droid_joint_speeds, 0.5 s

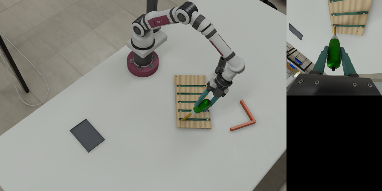R joints -5 42 79 -56 89 45, 440 -79 171, -15 -50 -85, 78 47 -41, 35. Camera 769 -769 1345, -39 39 -83, 71 71 0

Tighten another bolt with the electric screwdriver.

[0.00, -0.16, 0.06, 0.18, -0.19, 0.09, 1.00]
